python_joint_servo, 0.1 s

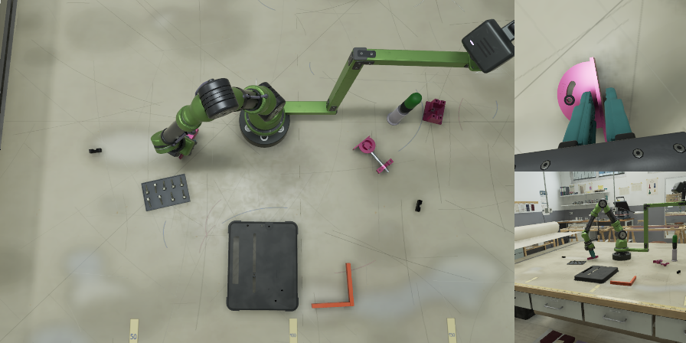R joints 47 23 -22 129 -15 51 -50, 71 -253 28, -25 17 -95, 50 86 2, 17. Camera 417 -34 1364, -18 1 -98, 0 100 1
arm.servo_j([0.816, 0.406, -0.387, 2.257, -0.255, 0.883, -0.877])
arm.gripper.move(0.017)

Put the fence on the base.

arm.servo_j([0.823, 0.422, -0.382, 2.253, -0.245, 0.875, -0.883])
